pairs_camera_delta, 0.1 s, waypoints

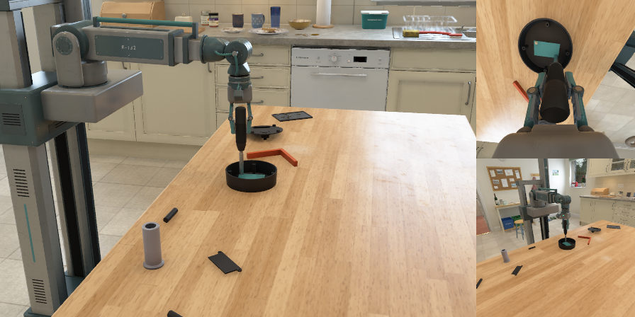R 8 -91 1661, 3 95 32, -100 3 1, 33. Base. Camera 674, -2 -93 -36

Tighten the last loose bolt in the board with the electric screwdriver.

position x=+7 y=+6 z=-8 rotation rx=+4.0 ry=-0.9 rz=+2.2 grip=-10 | base forward=+0 left=+0 turn_left=+0.0
